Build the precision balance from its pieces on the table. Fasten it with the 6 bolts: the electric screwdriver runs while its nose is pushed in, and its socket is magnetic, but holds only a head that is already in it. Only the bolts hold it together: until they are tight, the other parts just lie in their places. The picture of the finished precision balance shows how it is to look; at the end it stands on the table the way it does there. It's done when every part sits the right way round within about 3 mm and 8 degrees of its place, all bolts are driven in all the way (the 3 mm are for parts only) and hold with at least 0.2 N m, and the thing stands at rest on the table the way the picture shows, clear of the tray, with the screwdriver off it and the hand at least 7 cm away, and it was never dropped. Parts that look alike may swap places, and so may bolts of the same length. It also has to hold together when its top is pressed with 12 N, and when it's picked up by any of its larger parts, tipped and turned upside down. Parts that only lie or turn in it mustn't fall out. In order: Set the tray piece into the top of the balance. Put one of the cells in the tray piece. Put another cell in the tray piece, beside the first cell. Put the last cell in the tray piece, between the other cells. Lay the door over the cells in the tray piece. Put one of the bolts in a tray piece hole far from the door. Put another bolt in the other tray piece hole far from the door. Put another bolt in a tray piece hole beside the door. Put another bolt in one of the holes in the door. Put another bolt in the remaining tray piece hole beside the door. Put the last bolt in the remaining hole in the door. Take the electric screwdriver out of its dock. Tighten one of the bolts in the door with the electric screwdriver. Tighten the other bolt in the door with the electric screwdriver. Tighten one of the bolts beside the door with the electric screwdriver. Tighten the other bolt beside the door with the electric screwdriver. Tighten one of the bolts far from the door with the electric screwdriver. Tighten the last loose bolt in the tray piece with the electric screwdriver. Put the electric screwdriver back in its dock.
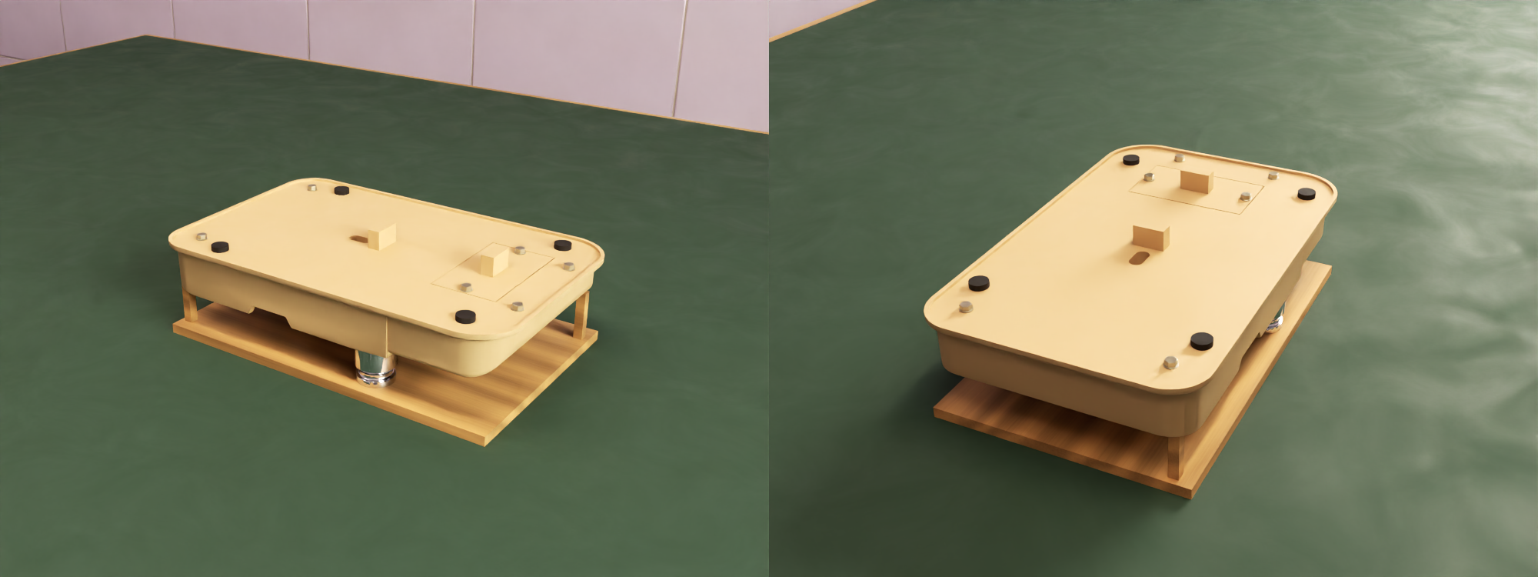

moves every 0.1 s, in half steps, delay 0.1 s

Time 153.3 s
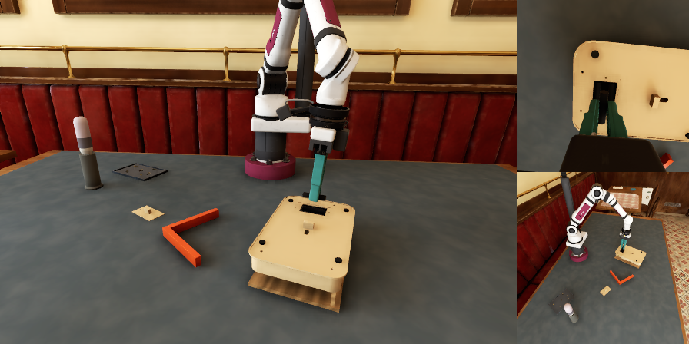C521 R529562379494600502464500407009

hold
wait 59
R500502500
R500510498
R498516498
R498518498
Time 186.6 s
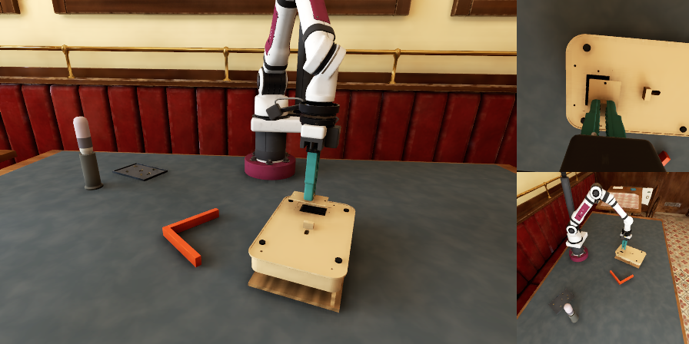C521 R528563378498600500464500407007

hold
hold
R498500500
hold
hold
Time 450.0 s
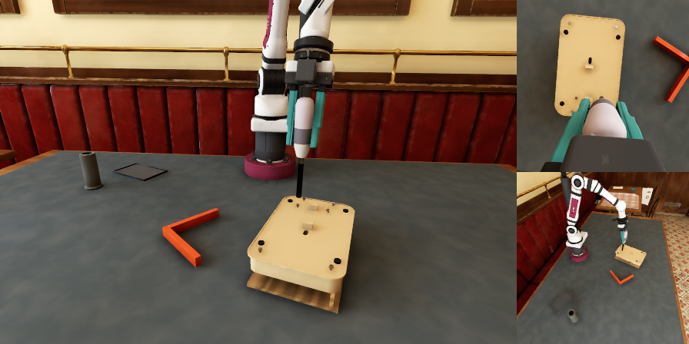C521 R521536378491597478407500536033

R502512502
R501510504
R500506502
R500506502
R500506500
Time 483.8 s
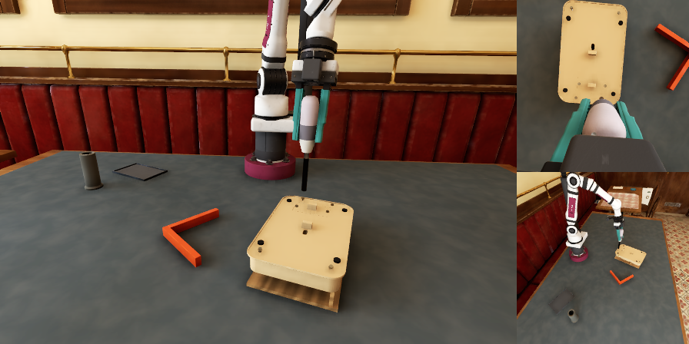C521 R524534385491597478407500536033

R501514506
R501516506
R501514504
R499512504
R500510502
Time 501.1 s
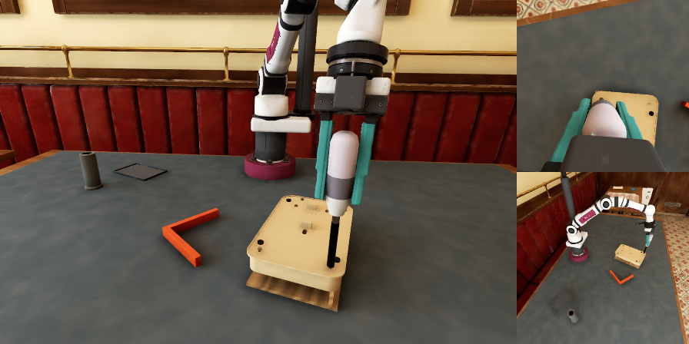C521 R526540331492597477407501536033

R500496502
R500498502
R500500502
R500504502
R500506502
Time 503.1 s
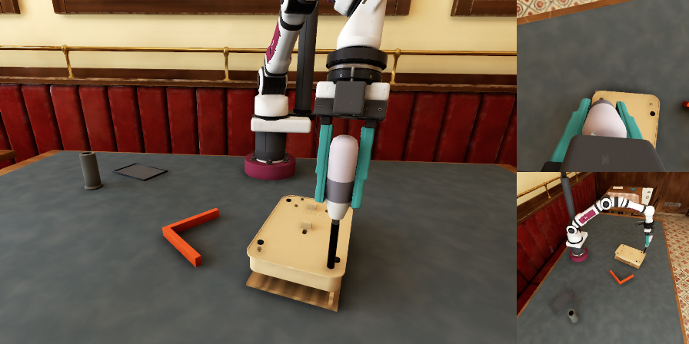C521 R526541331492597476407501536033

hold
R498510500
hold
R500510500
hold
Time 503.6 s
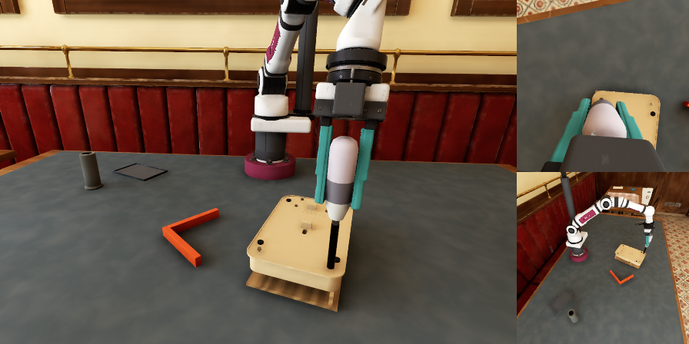C521 R526541331492597477407501536033

hold
R500510502
hold
hold
R500508500
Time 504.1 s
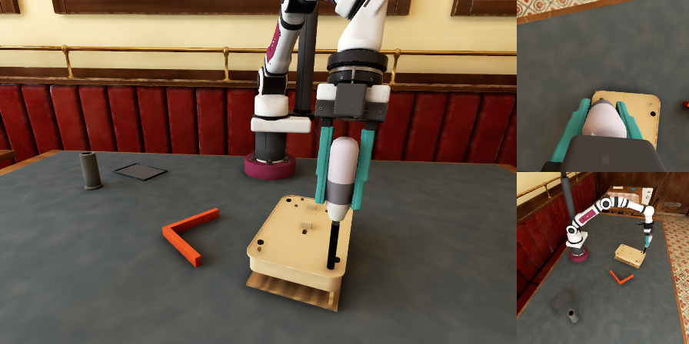C521 R526541331491597476407500536033

hold
hold
hold
hold
hold
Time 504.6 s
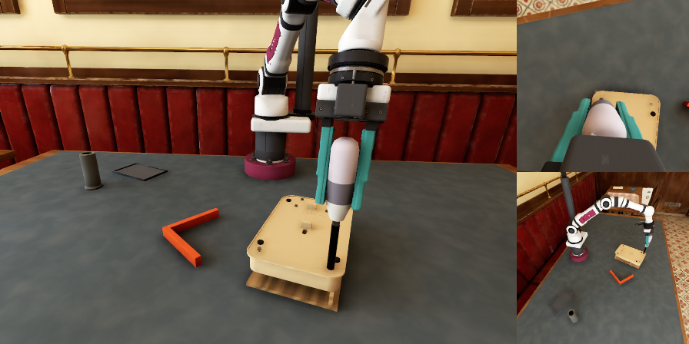C521 R526541331491597476406500535033

hold
hold
hold
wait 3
R502506500
R506500499501500504500
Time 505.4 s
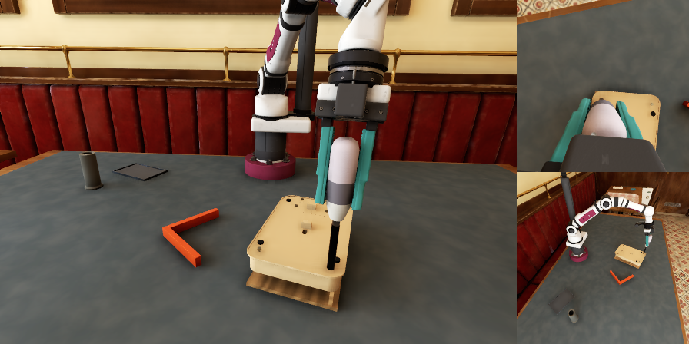C521 R526541331491597476407500536033

R513498498500500510500
R518502500499500516500
R524504501500500520500
R529504499500500522500
R529506499500500522500
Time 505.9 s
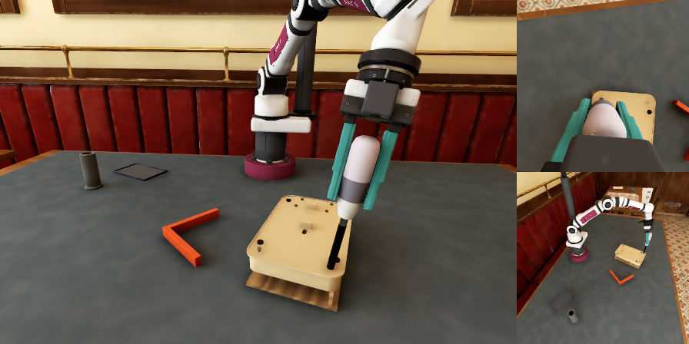C521 R531541331473593477408482536033

R531506498501500525500
R531508498502500523500
R529510498500500520500
R525508497499498516500
R519508496500498510500
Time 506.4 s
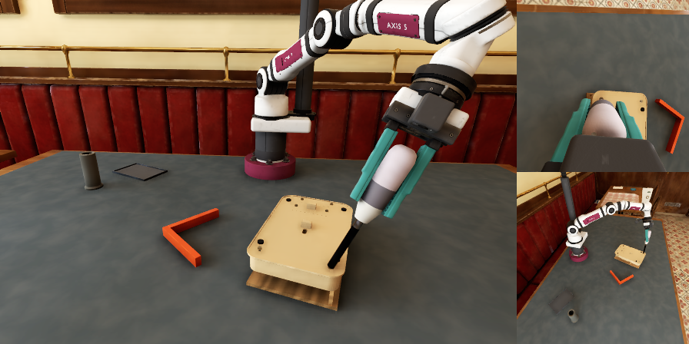C521 R538542331451584478415460536033

R513506496499500506500
R511502496498500502500
R507500497
R502496498500500500500
R500488500
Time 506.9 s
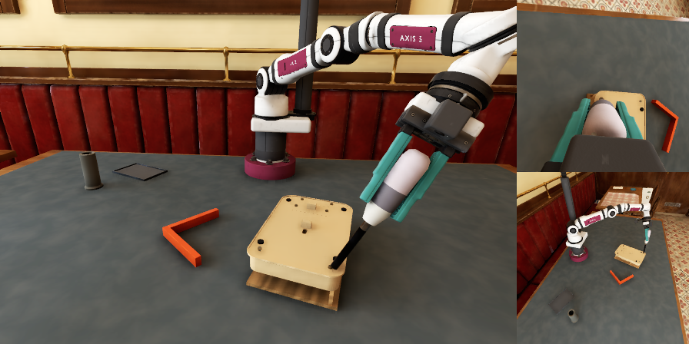C521 R540543331448582478417457535033

R496476501500500498500
R486470499502498492500
R466466497504496489500
R444466497507496483500
R420472503509496475500
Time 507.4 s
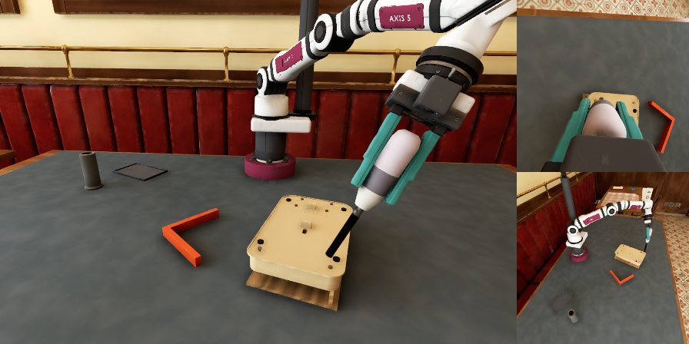C521 R533535331456587479413464532033

R408478511508496471500
R408484521504498468500
R411490529500502467500
R414498534494506468500
R424504532493508474500
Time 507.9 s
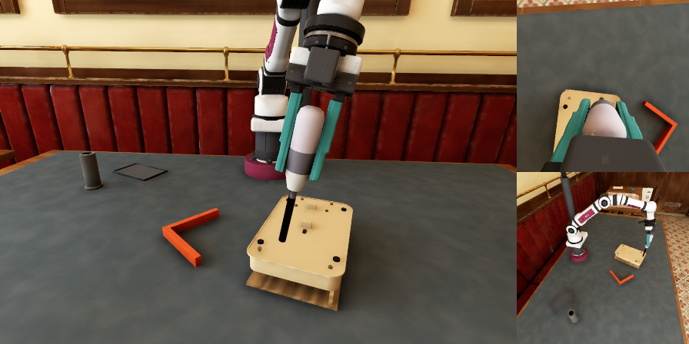C521 R508532336484596479406491532033

R448508525495508485500
R473508515496506491500
R488504508
hold
hold
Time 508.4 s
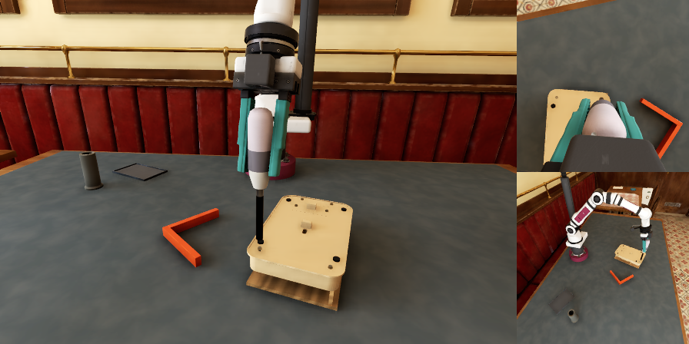C521 R501534340491597476407500536033

hold
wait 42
R502504502
R501512504
R501516504502500500500
R500514502
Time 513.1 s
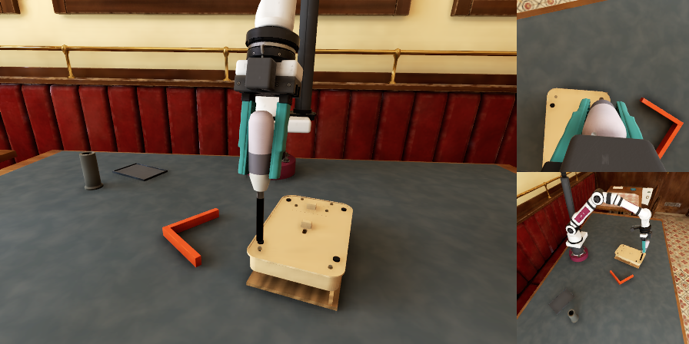C521 R501536341491597476407500536033

R500512502
R500508500500500498500
R500506500
R500506500
R502506502
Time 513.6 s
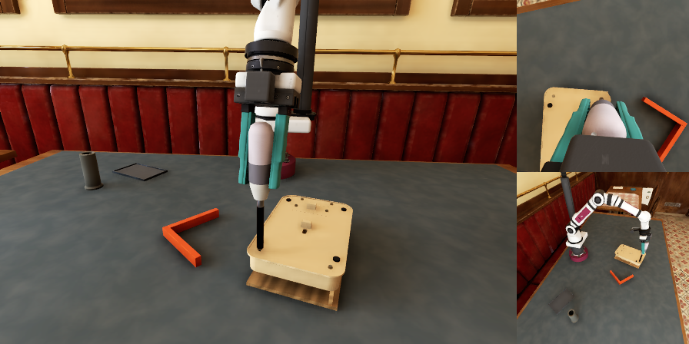C521 R501539341492597477407500536033

R500508502
R500510500
R500512500
R500512500
R500512500
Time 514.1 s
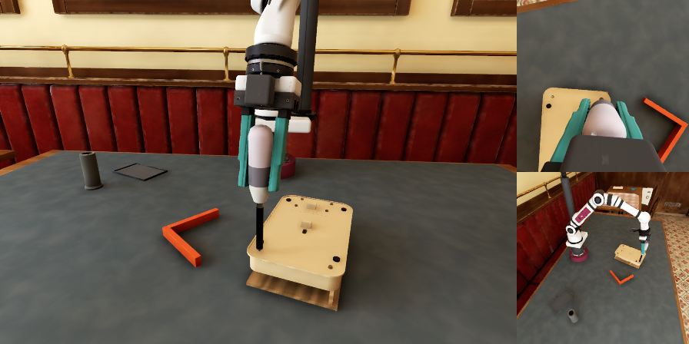C521 R501540341491597477407500536033

R504514501
hold
hold
R504516501
hold
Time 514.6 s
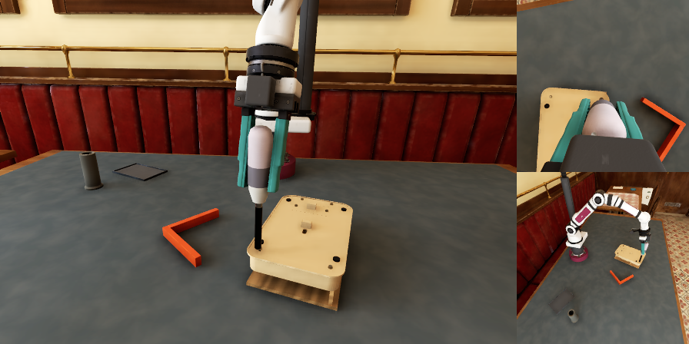C521 R501540341490597477407499536033

hold
hold
hold
R500508498
R500500498
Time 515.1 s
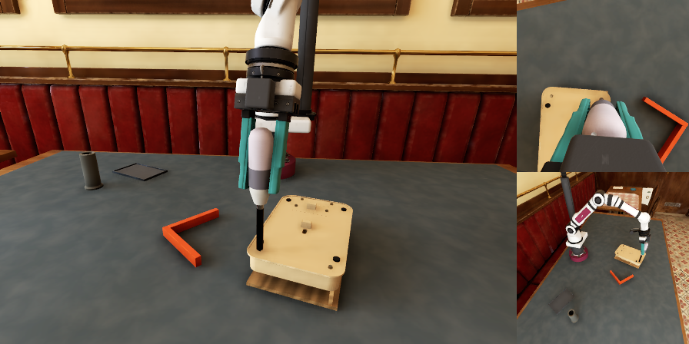C521 R501541341491597478407500536033

R501494496
R502496498
hold
R502498502
R501498504
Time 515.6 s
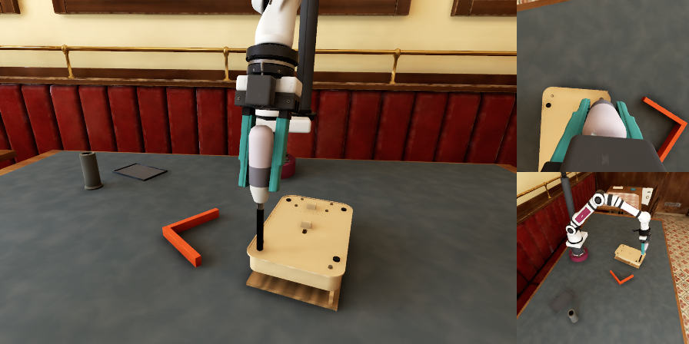C521 R501540341491597478407500536033

R499498504
R498498502
R496498499
R496500497
R499500496
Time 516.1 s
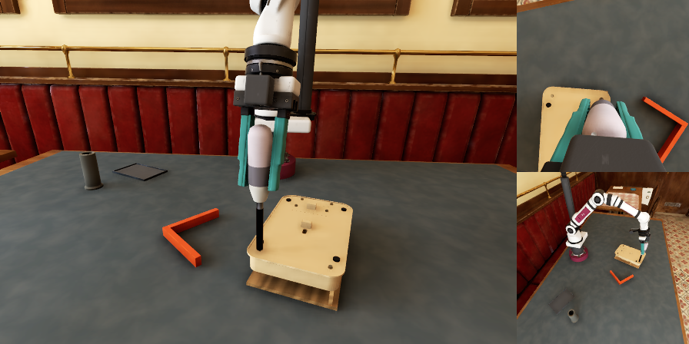C521 R501540341492597477407501536033

R501498496500500502500
R503500496
hold
R500500500
R502500500
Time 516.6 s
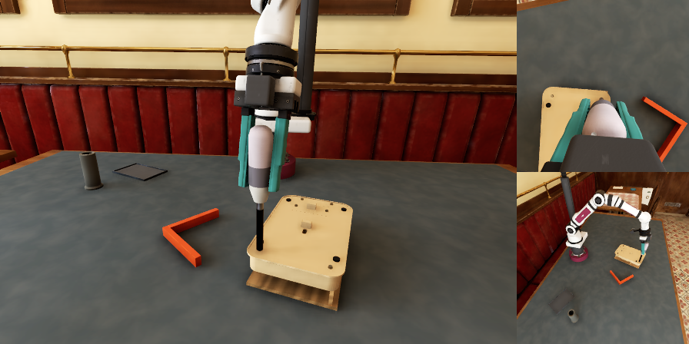C521 R501540341491597478407500536033

R502498500
hold
R500496500
hold
R500498502
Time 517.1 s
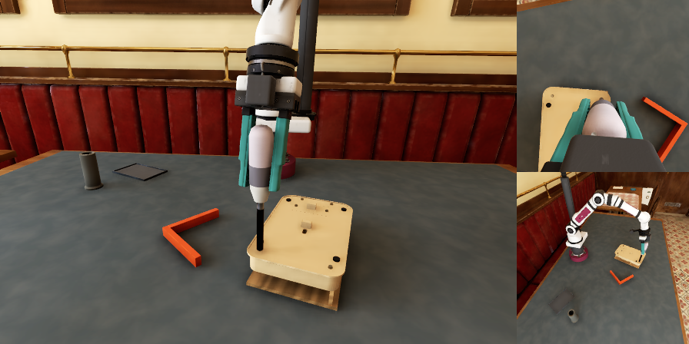C521 R501540341491597477407500536033

R500500502
R498504502
R498506500
R500508500
R500510500
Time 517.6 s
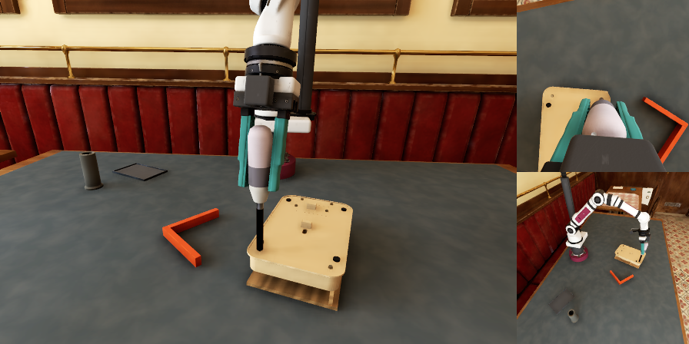C521 R501540341492597477407501536033

R500510500
R500510500
R500510500
hold
hold
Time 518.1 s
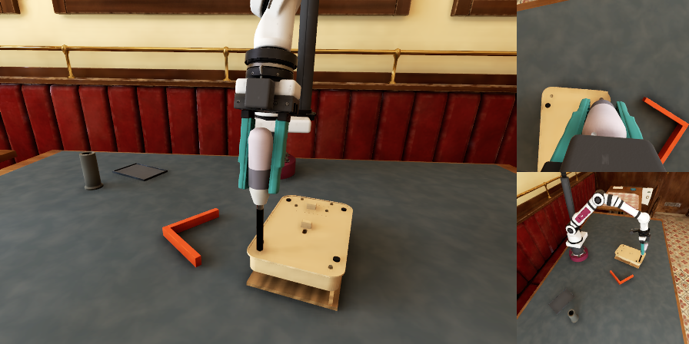C521 R501541341491597477407500536033

hold
hold
hold
hold
hold
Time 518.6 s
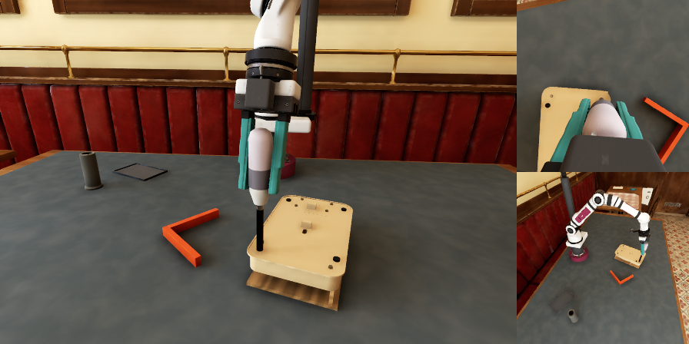C521 R501541341491597477407500536033

hold
R500508502
hold
R500508500
hold
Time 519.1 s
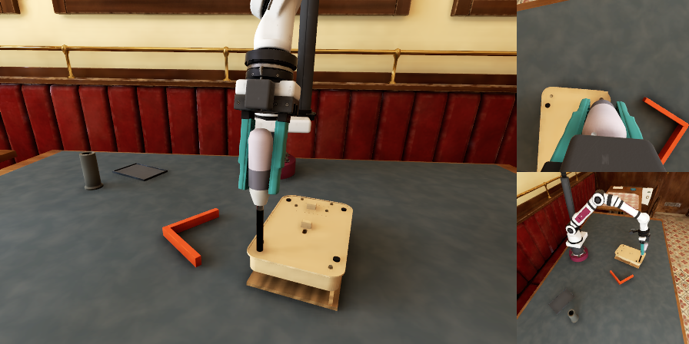C521 R501541341492597477407500536033

hold
hold
hold
R500508500
hold
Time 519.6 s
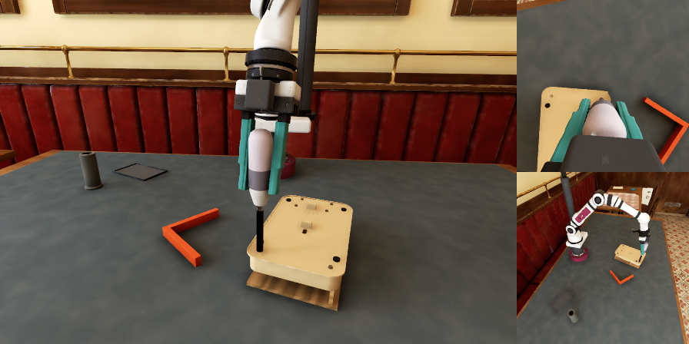C521 R501541341491597477407500536033

hold
R498508500
hold
hold
hold
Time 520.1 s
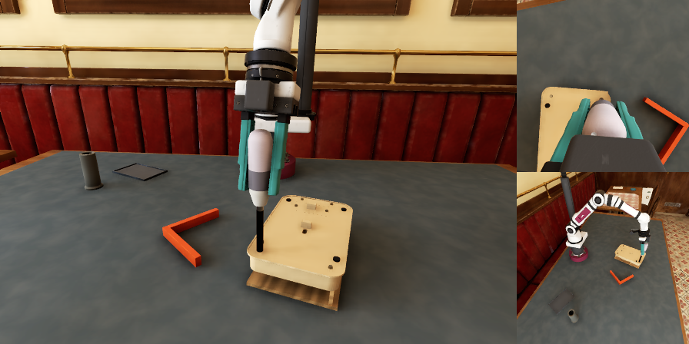C521 R501541341492597477407500536033

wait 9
R502504498501500504500
R505500497503500507500
R511500496504500513500
R517502495505500517500
R524504492508500522500
R527506489510500522500
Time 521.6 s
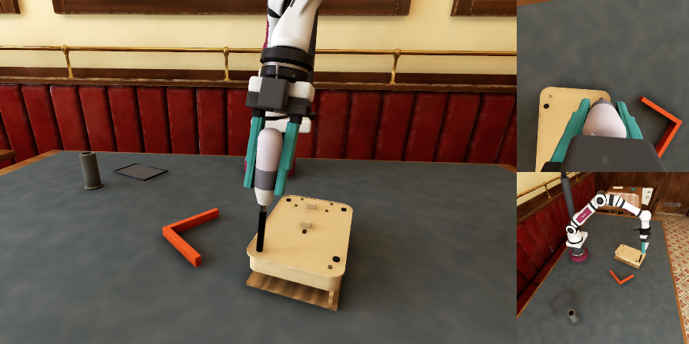C521 R504540340480596481407488536033

R529508487508500522500
R531510490506500522500
R529510489506498520500
R527512489505498515500
R522510490504500511500
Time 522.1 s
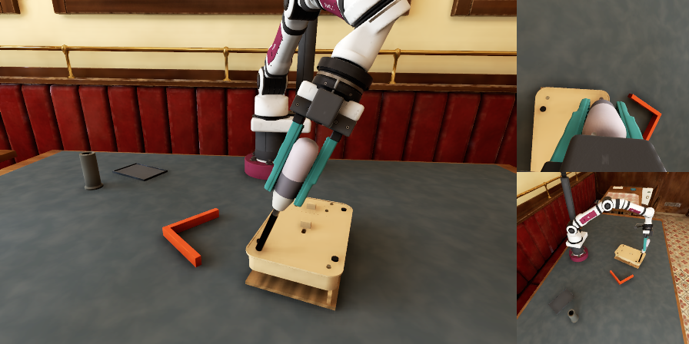C521 R510542338456589491414461533033

R518510493501500504500
R511508494500498500500
R507504495502498502500
R505500497500500500500
R503498496
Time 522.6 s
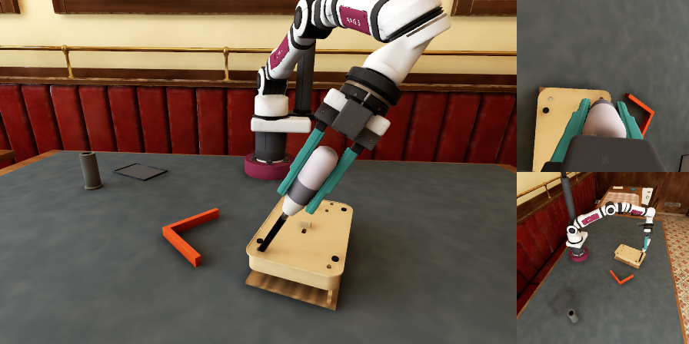C521 R514543337449586493417453531033

R498486498499500496500
R496474499499500496500
R480466500499502494500
R455462501499506494500
R428464502499512494500
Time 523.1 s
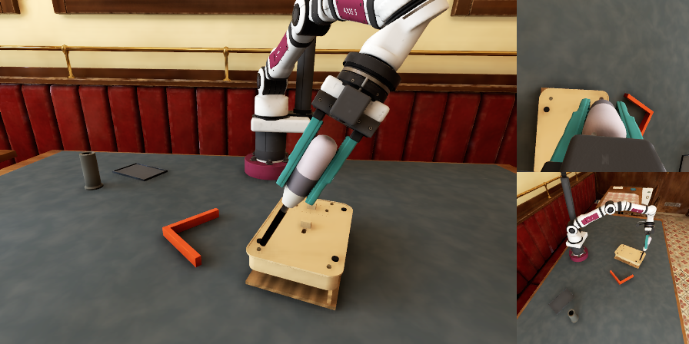C521 R510537336453588493415458533033

R409468505502514492500
R400474511502514492500
R399478515501516494500
R398478521499516494500
R397476525499516494500
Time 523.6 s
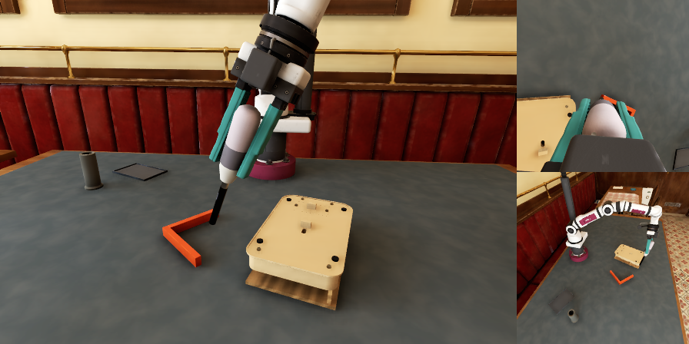C521 R485530339460592499418464544033

R398474531499516494500
R399476535499516494500
R402478542497516493500
R403476546497516493500
R405476547497516493500
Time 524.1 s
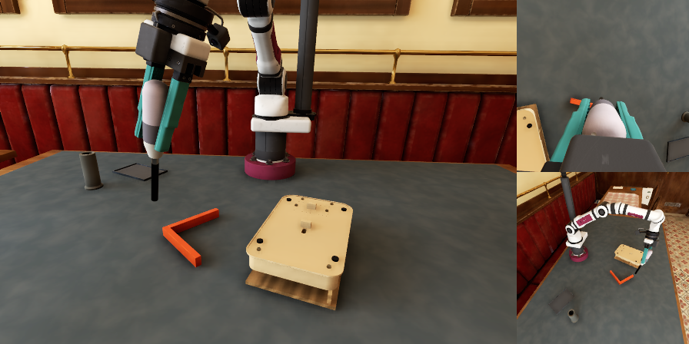C521 R458524349467594502423472557033

R405480547497516493500
R408482551497516495500
R414484557495518495500
R415488561495518495500
R414492565494516497500
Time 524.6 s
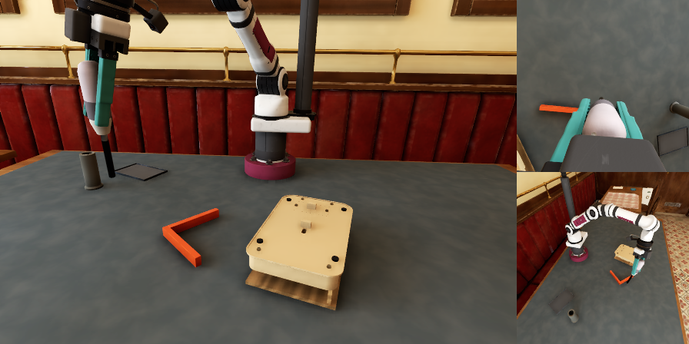C521 R433519363474597503431480569033

R417492571494516497500
R422492576494516497500
R425494579494516497500
R427492582494518497500
R429490584494518499500
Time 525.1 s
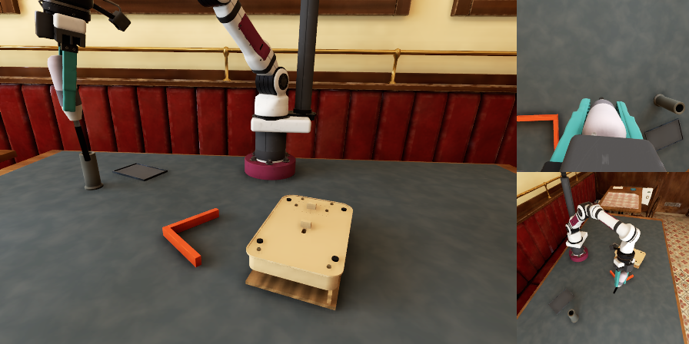C521 R411518383478598500441487580033

R430492586494518499500
R436494589492516498500
R443494593492518500500
R449494594493518503500
R451496594494518501500
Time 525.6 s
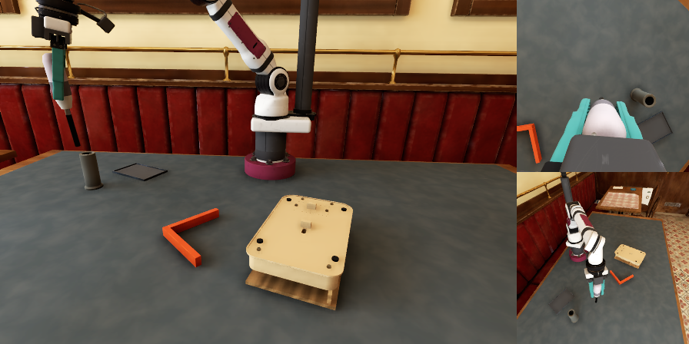C521 R393516407479598496456494589033

R455500595494516501500
R459506594493516503500
R468526581495516503500
R477550567496512501500
R485568544498508502500
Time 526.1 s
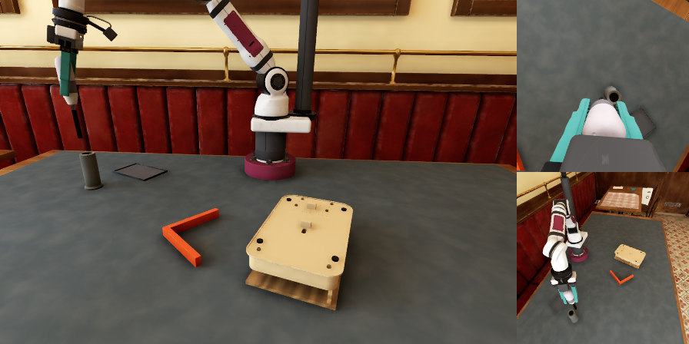C521 R383521431477597493469500595033

R491574523
R496578509
R499580504
R502574500
R503566494
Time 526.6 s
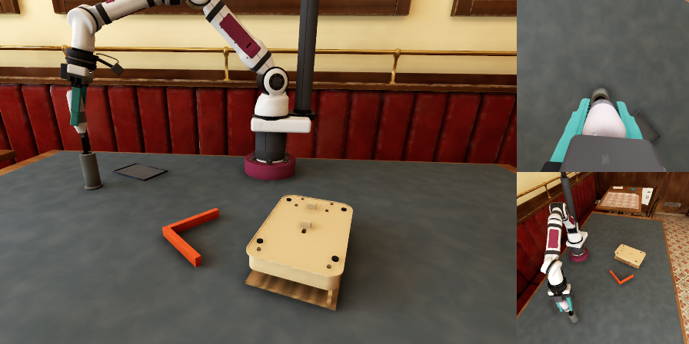C521 R381542437476597493472500596033

R503550494
R503536496
R502524498
R502520498
R502512500
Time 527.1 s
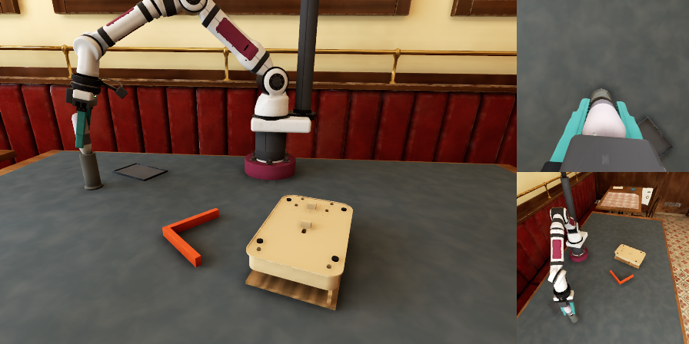C521 R381553436476597493472500596033

R500506500500500500522
hold
hold
hold
hold
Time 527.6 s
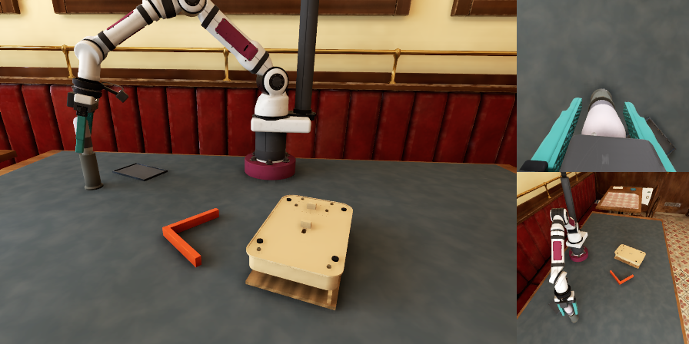C521 R381554436476597493472500596055

hold
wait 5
R502494500
R506480501
R510460502
R514440503
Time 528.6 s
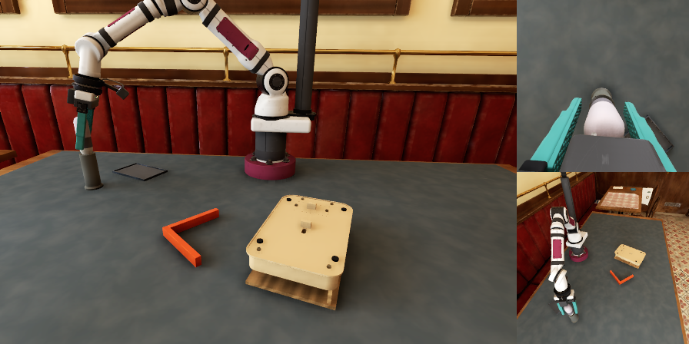C521 R382550436476597493472500596055

R517426505
R519420506
R517430505
R511452504
R506474501
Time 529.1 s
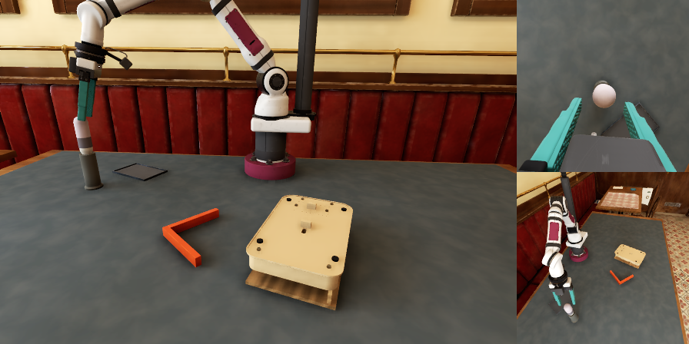C521 R387531437476597493472500596055

R502490500
hold
hold
hold
hold
